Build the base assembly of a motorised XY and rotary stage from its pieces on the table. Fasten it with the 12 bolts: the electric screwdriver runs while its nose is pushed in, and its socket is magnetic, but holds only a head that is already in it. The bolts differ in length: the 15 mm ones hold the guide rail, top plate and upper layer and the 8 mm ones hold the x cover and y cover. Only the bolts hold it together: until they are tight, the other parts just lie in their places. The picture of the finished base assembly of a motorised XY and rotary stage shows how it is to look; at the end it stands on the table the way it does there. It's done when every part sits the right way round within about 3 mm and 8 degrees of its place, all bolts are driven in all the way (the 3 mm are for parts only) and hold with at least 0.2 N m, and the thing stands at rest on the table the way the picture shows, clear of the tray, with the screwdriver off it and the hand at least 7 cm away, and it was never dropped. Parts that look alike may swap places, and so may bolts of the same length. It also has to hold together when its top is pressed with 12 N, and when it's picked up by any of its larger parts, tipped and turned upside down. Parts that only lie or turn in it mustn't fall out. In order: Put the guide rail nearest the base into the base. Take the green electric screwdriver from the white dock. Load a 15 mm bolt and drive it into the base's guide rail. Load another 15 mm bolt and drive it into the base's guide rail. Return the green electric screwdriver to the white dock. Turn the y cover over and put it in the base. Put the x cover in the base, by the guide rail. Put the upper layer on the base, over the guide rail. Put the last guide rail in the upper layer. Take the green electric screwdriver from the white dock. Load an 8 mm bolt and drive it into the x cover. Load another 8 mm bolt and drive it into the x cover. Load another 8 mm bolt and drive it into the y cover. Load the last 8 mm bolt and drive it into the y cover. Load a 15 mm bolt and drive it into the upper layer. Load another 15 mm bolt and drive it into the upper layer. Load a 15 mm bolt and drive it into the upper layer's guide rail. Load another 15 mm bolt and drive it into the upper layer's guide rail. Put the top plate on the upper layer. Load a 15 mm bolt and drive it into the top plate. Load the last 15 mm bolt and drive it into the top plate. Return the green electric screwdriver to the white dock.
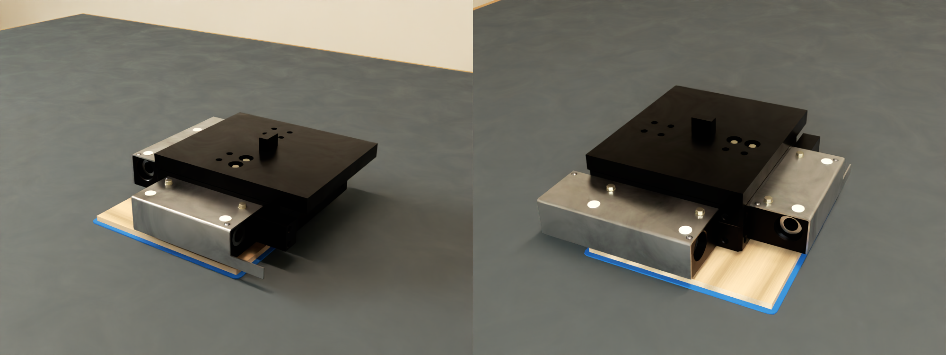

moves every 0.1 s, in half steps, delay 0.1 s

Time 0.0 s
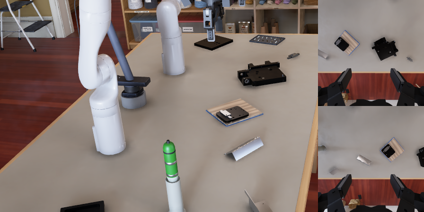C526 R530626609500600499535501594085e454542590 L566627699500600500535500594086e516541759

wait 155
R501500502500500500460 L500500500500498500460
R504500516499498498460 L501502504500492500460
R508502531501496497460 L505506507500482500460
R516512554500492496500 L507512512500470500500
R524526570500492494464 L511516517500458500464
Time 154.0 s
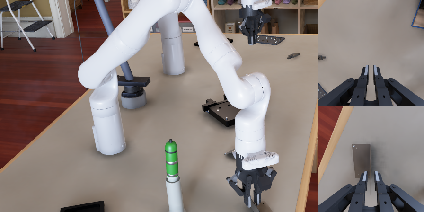C526 R540708511500600500403500477016e502579559 L576675726500600500417500444010e525544757

hold
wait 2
R500500500500500500484
hold
hold
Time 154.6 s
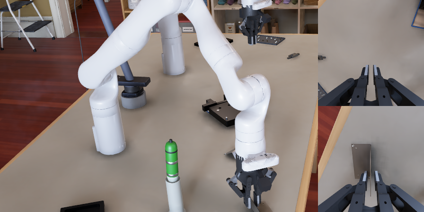C526 R540708511500600500403500477016e502579559 L576675726500600500417500444010e525544757

hold
R500500500
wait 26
R500498500
R500496500
R499486498
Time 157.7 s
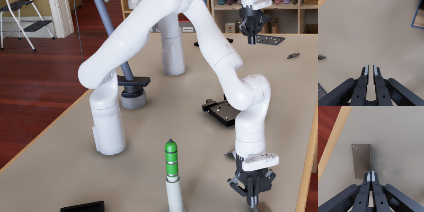C526 R540708511500600500403500477001e502579559 L576675726500600500417500444010e525544757

R499474498
R500458500 L499500498
R501450504502500499500 L500498496498498501540
R504442516509500496500 L501490485493490503540
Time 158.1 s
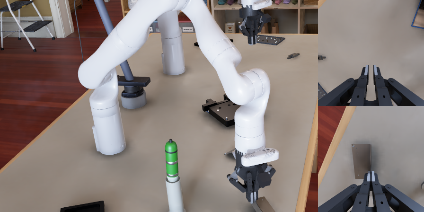C526 R540702511500600500403500477001e499575561 L576675726500600500417500444010e525544757

R505444530518500495500 L502482471485482506540
R512448549528500494500 L502478448478472509540
R523452571538498492500 L502480426468462512521
R524464585543498490500 L500488410464454518500
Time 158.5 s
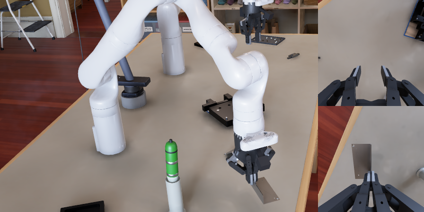C526 R542691519504599514403507477001e494572559 L576672718497599487427489432050e525544759

R525474593545498489500 L503498401461452521500
R524482596547500489500 L502504399461454526500
R524482596547498489500 L502506403462456529500
R522482592545498489500 L504506404463456531500
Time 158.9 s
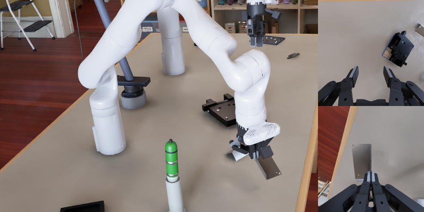C526 R546686536510591540404519480001e492574554 L576671700491593463453464420059e532546760

R524482591544500487500 L504506404464458535500
R522482592546500487500 L506506404465460537500e577540505
R521480595546500487500 L507504401464462541500
R522480598547500489500 L506502397466464545500
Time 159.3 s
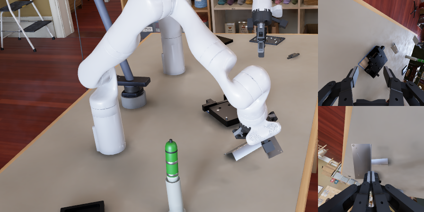C526 R551681555516574566406533487001e490579547 L577672680485578439489437423059e545552760

R523480600547500489500 L505500395465466548500
R524482598546500487500 L503500396465468550500
R524482596546500487500 L503504401466470551500
R524482591546500487500 L504504402467474553500
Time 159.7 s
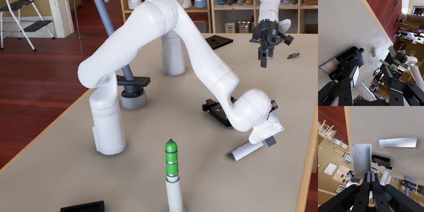C526 R556677575521547586410543498001e492587540 L578672659480555419530425441059e564566761

R522484592546500487500 L502508403467478555500
R522490592544500487500 L500514406467484555500
R524498585543500488500 L500522410469488553500
R521508571537500490500 L502526420475490546500
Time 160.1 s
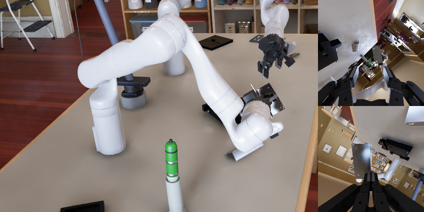C526 R561674596524512596415550514001e497604533 L579674637477524406569435467059e587596757

R513514551528500494500 L497526430481494535500
R507512529518502495500 L492520445487496522500
R504508516 L491512460494498511500
R502504506502500499500 L491504476
